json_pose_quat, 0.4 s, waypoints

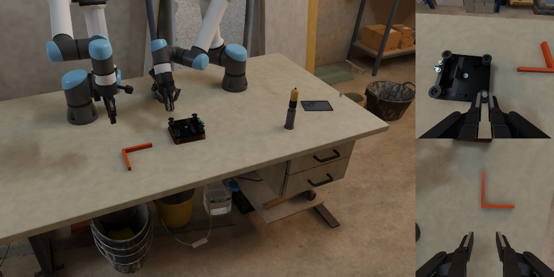R 431 -326 961, 0 0 -100, 100 0 0, 40. L 321 -53 881, 54 -4 -84, 1 -100 5, 10. Camera 1672 -469 1715, -74 33 -59, 40 91 1
{"right": {"position": [0.431, -0.326, 0.961], "rotation": [0.000, 0.707, 0.707, -0.002], "gripper": 0.040}, "left": {"position": [0.321, -0.053, 0.881], "rotation": [0.022, 0.960, 0.010, 0.280], "gripper": 0.010}}

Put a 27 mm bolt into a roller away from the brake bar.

{"right": {"position": [0.431, -0.327, 0.961]}, "left": {"position": [0.322, -0.053, 0.875], "rotation": [0.024, 0.960, 0.010, 0.279], "gripper": 0.000}}
